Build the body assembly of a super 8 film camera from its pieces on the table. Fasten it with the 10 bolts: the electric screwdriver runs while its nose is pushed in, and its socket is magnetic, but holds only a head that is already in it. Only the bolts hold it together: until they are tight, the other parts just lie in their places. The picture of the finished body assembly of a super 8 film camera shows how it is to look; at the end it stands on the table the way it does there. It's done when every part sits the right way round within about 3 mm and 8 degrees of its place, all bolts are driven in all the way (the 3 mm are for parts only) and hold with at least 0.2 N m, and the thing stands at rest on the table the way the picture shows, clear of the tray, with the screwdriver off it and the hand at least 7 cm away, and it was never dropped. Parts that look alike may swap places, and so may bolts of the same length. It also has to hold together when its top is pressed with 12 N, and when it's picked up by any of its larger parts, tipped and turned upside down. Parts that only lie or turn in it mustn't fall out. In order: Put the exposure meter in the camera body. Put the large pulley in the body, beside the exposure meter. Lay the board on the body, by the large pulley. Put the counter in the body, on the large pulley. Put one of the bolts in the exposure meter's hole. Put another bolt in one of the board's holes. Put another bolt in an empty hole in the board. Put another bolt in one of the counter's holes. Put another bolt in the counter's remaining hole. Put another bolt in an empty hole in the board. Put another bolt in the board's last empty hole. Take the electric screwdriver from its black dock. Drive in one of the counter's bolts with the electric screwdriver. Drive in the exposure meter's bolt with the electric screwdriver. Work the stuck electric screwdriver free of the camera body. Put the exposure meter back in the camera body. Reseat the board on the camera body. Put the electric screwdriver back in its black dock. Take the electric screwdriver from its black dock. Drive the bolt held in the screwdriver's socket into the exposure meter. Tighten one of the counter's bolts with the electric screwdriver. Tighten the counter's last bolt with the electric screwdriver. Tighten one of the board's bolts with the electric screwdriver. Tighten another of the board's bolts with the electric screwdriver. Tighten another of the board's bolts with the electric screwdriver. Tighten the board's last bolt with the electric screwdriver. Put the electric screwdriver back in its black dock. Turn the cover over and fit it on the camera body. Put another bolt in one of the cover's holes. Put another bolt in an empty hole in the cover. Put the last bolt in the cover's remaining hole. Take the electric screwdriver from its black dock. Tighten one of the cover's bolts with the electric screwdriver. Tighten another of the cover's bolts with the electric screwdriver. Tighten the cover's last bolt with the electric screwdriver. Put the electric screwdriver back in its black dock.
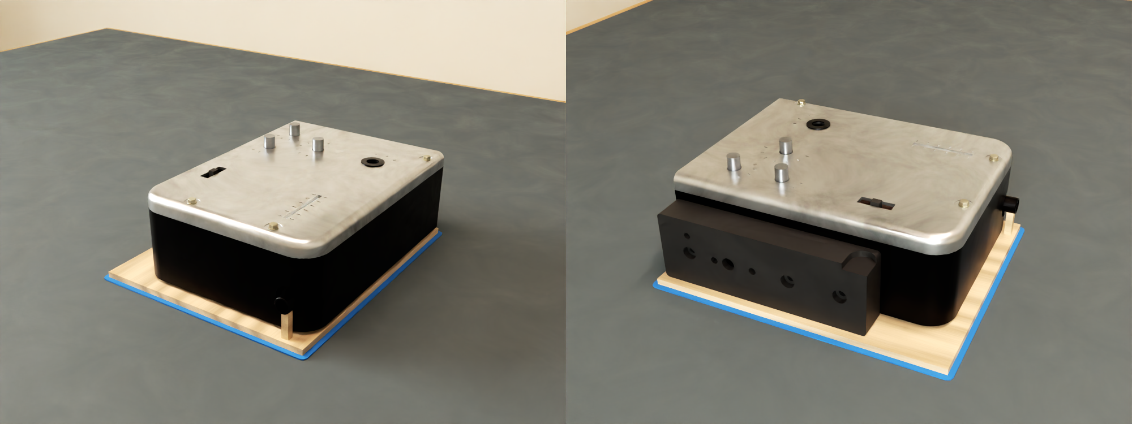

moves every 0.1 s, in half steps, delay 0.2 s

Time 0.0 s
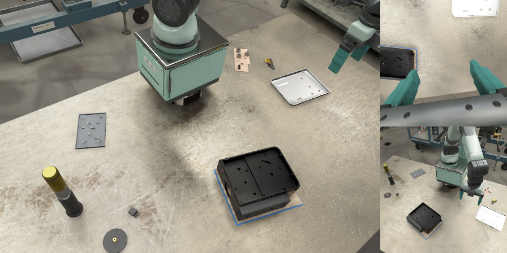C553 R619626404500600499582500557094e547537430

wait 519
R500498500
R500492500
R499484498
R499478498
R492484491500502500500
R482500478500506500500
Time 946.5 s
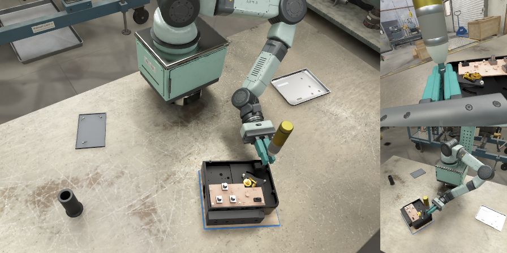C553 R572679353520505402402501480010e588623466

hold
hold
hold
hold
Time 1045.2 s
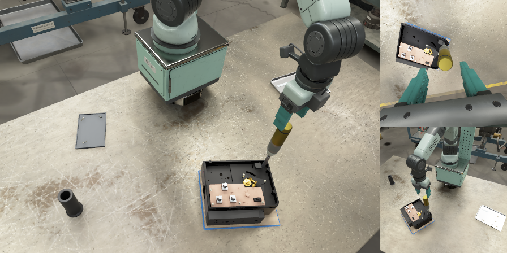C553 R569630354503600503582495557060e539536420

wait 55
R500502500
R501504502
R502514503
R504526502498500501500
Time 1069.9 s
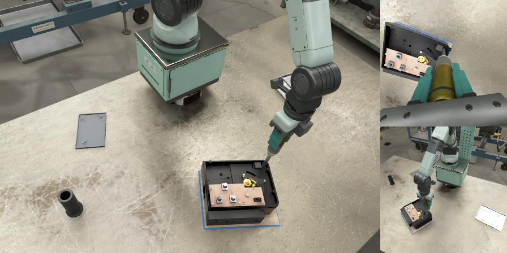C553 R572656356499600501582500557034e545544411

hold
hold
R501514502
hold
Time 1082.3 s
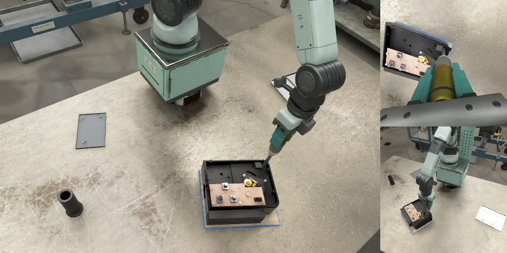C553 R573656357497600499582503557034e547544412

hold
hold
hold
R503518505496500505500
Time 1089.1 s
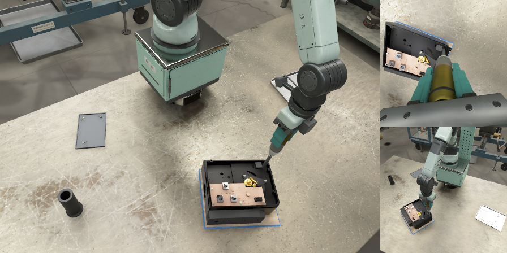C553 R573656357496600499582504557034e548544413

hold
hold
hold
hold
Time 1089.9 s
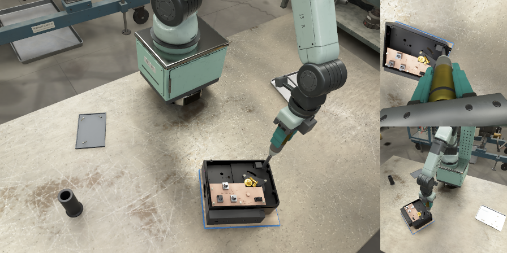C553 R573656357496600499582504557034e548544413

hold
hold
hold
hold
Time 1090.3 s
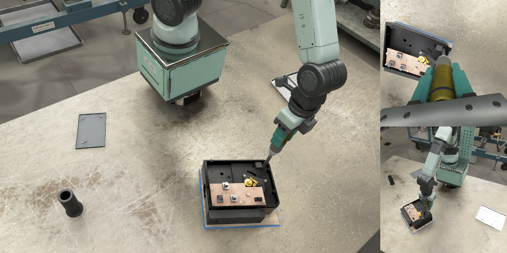C553 R573656357496600499582504557034e548544413

hold
hold
hold
hold
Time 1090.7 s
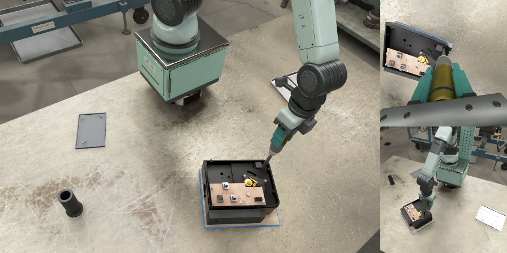C553 R573656357496600499582504557034e548544413

hold
hold
R500524504
R499524503496500505500
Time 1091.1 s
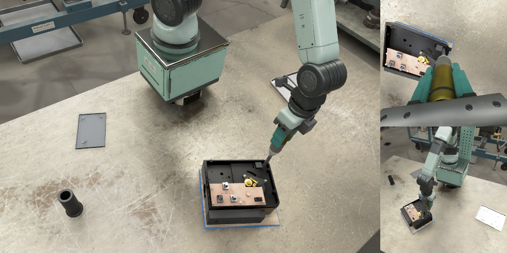C553 R573656357496600499582504557034e548544413

R499522503498500504500
R498522501
hold
R499522503496500505500
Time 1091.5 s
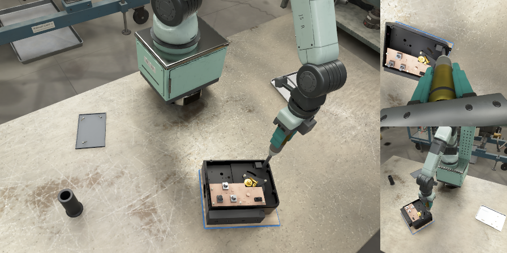C553 R573656357497600499582503557034e547544412

R499522503497500502500
R498520501
R499520503498498504500
hold
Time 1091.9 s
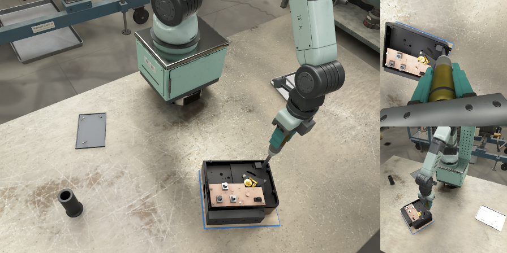C553 R572657357498600500582502557034e546544412

hold
hold
hold
hold
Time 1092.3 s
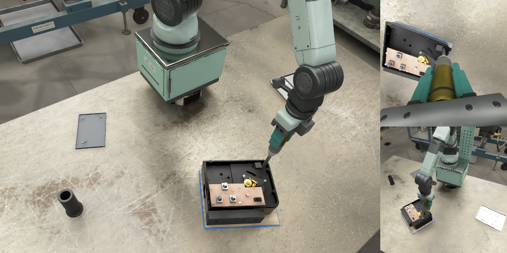C553 R572657357498600500582501557034e546544411

hold
hold
hold
hold
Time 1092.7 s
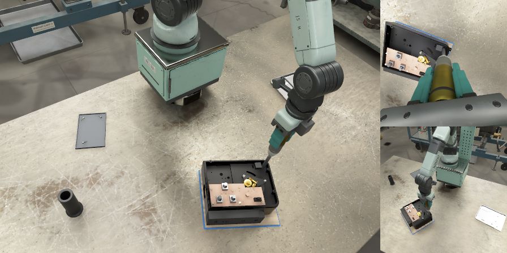C553 R572657357498600500582501557034e546544411

hold
hold
hold
hold
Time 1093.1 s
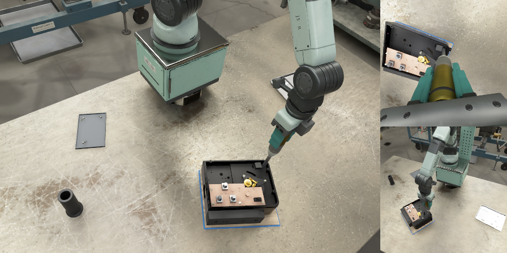C553 R572657357498600500582501557034e546544411

hold
R502520503496500505500
hold
hold
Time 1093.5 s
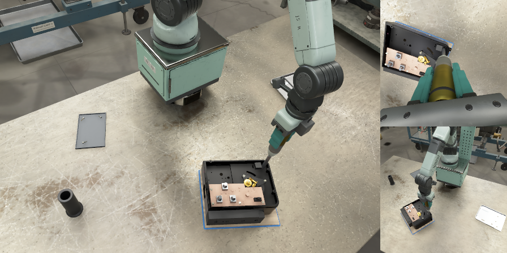C553 R572657357498600500582501557034e546544411

hold
hold
hold
hold
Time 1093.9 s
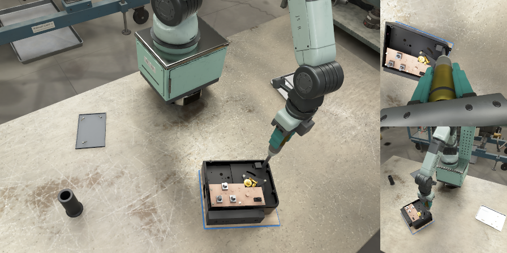C553 R572657357498600500582501557034e546544411

hold
hold
hold
R503520501499500506500
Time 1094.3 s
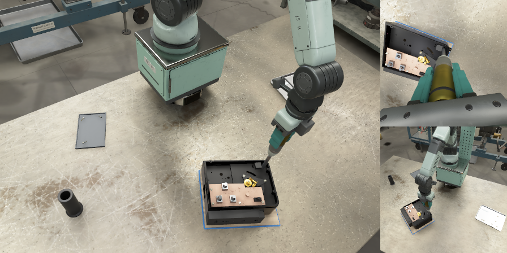C553 R572657357498600500582501557034e546544411

R505520497503500508500
R508520495504500510500
R507522493504500510500
hold
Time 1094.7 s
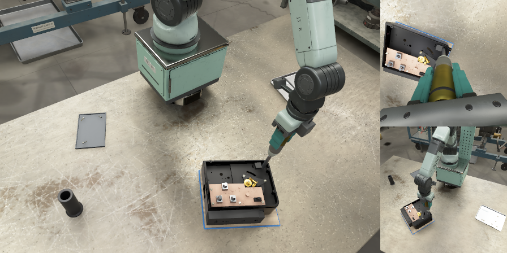C553 R573657356497600502582501557034e547545410

R502522503496498505500
R498522508492498503500
R496522512490500499500
R494522513490500499500
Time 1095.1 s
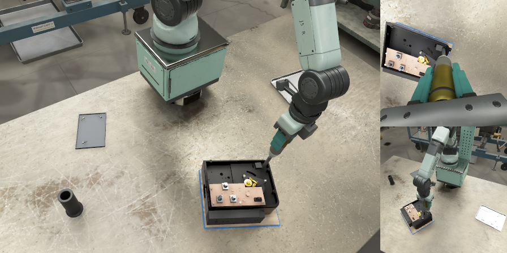C553 R573657355497600503582501557034e547546410

R496522512491500501500
hold
R504522502497500507500
R506522499501498509500
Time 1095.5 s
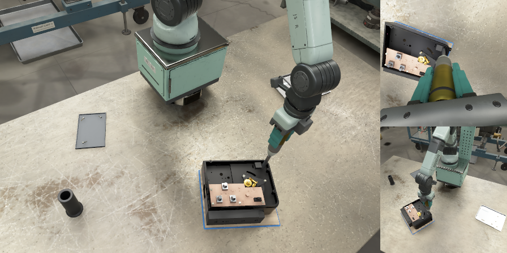C553 R572657357500600499582501557034e545543412

R508522495504498510500
R507522493505500511500
R507522493505500511500
R506522499501500509500
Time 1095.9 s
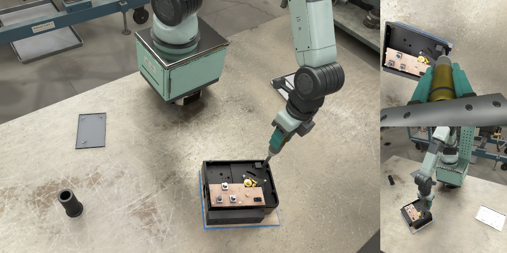C553 R573657356497600502582501557034e547545410

R502520503496500505500
R496520509492500503500
R494520513491500501500
R494520513490500499500
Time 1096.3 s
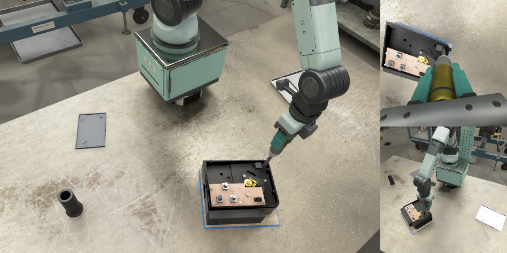C553 R573657355497600503582501557034e547546410

R496520512491498501500
hold
R504520502497500507500
R507520496501500509500
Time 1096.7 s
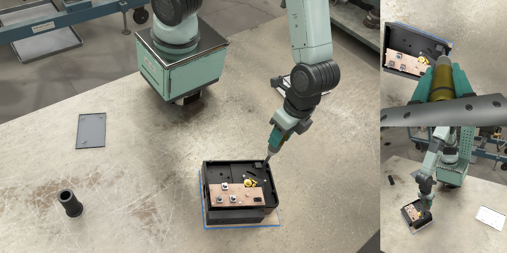C553 R572657357500600498582501557034e545543412

R507520493504500510500
R509520492505500511500
R510522494505500511500
hold
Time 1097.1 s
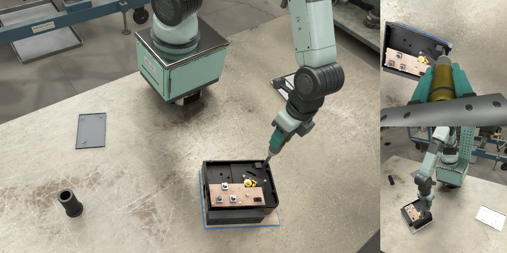C553 R573657356497600502582501557034e547546410

R500520504496500505500
R496520509492500503500
R494520513490500499500
R494520513490500499500
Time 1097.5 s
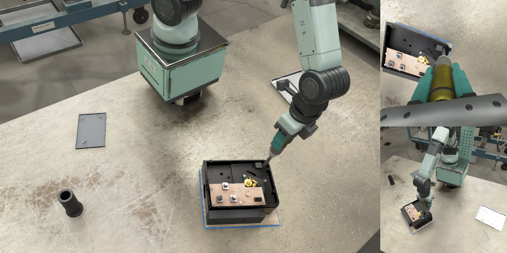C553 R573657355497600503582501557034e547546409

R496520512491498501500
hold
R502520503497500507500
R506520499501500509500
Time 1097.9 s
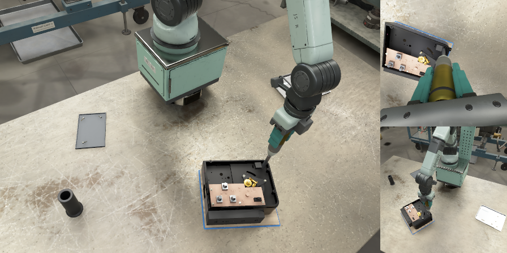C553 R572657357500600499582501557034e545543412

R508520495504500510500
R509522492505500511500
R509522492505500511500
hold
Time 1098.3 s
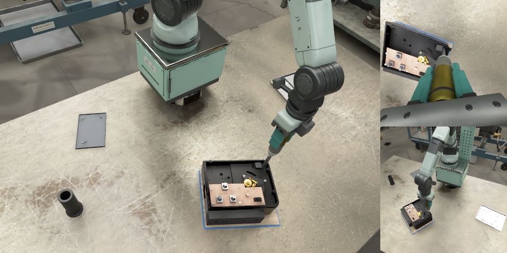C553 R573657356497600502582501557034e547545410

R502522503496500505500
R497522511492500503500
R494522513488500500500
R494522513490500499500
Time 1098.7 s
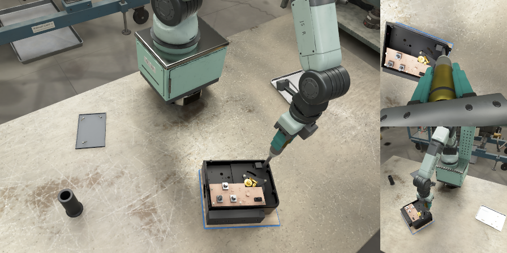C553 R573657356497600503582501557034e547545410

R496522512491498501500
hold
R504522502499500506500
R505522497503500508500
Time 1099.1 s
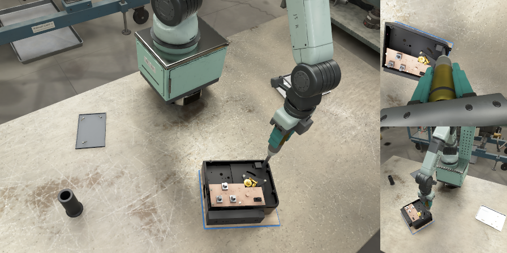C553 R572657357500600499582501557034e545543412

R508522495504500510500
R508522495505500511500
R509522492505500511500
R505522497
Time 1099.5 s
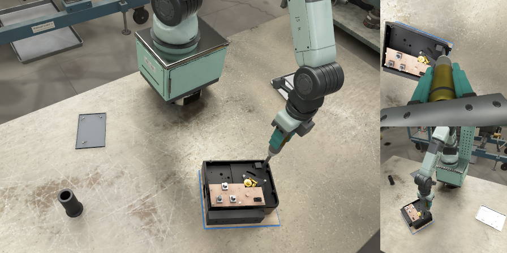C553 R573657356498600502582501557034e546545410

R500522504496500505500
R496522509492500503500
R496520512491500501500
R494520513490500499500
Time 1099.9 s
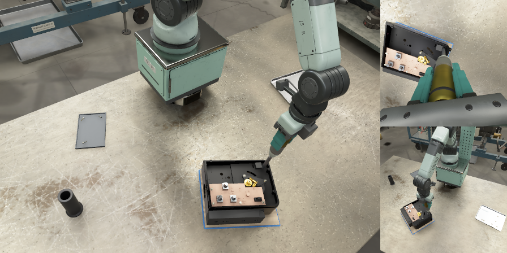C553 R573657355497600503582501557034e547546409

R496520512490500499500
hold
R504520502497500507500
R504520500500498507500
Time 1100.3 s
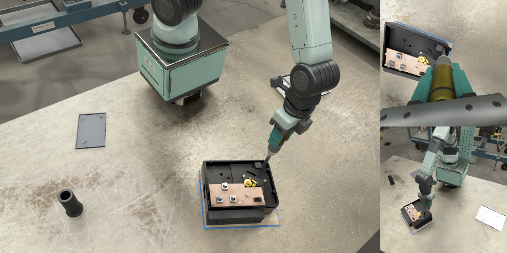C553 R572657357500600499582501557034e545543412

R504520500
R504520502497500507500
hold
hold
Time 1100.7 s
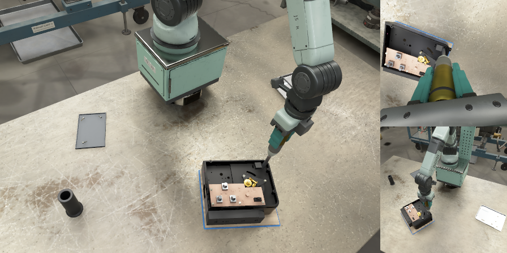C553 R572657357499600500582501557034e546544411

hold
hold
hold
hold
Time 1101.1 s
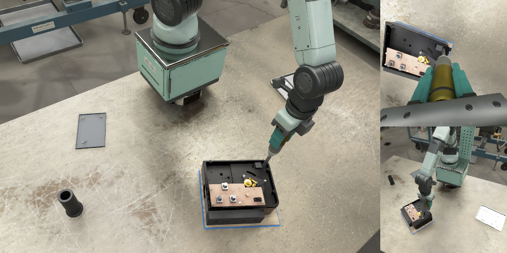C553 R572657357498600500582501557034e546544411

hold
hold
hold
hold
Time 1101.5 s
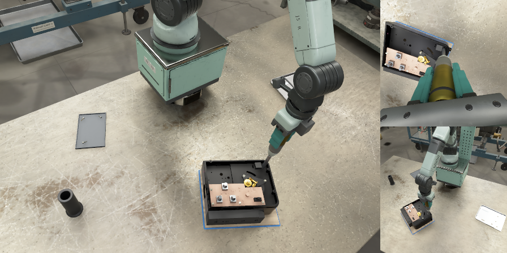C553 R572657357498600500582501557034e546544411

hold
hold
hold
hold
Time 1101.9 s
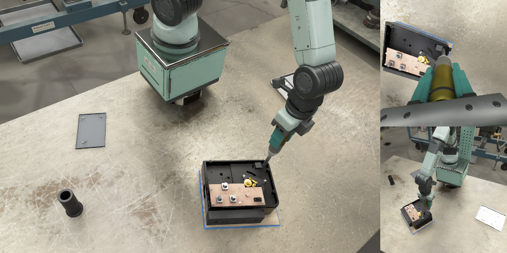C553 R572657357498600500582501557034e546544411

hold
hold
hold
hold
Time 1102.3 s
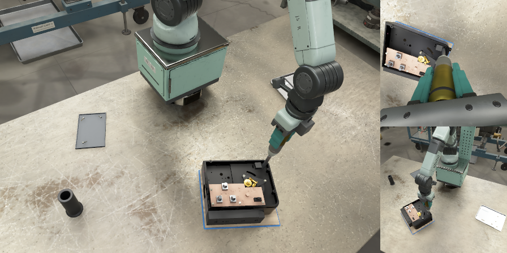C553 R572657357498600500582501557034e546544411

hold
hold
hold
hold
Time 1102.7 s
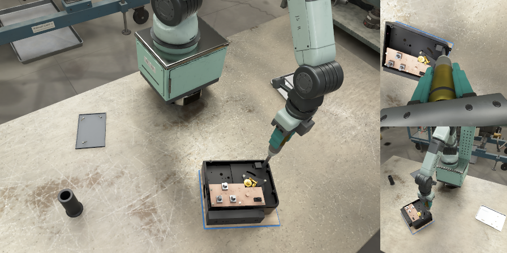C553 R572657357498600500582501557034e546544411

hold
hold
hold
hold
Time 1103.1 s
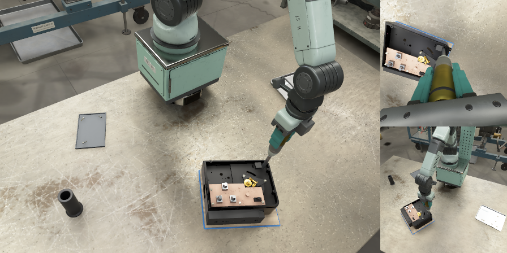C553 R572657357498600500582501557034e546544411

hold
hold
hold
hold
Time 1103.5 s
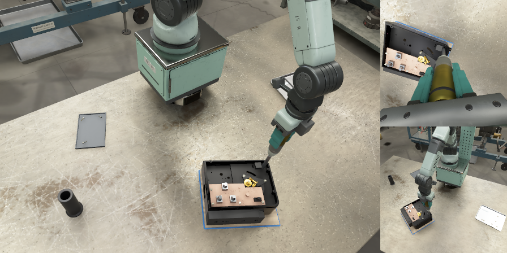C553 R572657357498600500582501557034e546544411

hold
hold
hold
hold
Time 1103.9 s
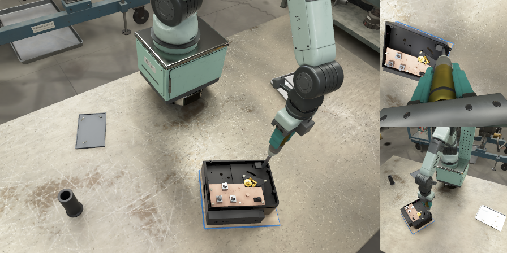C553 R572657357498600500582501557034e546544411

hold
hold
hold
hold
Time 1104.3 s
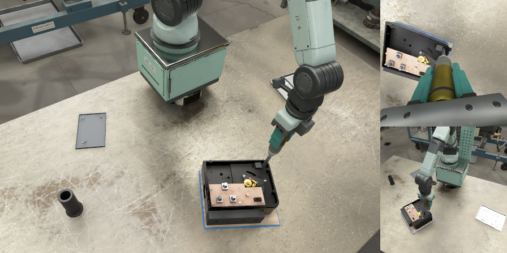C553 R572657357498600500582501557034e546544411

hold
hold
hold
hold
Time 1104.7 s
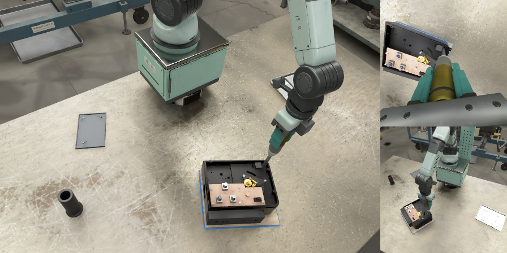C553 R572657357498600500582501557034e546544411

hold
hold
hold
hold
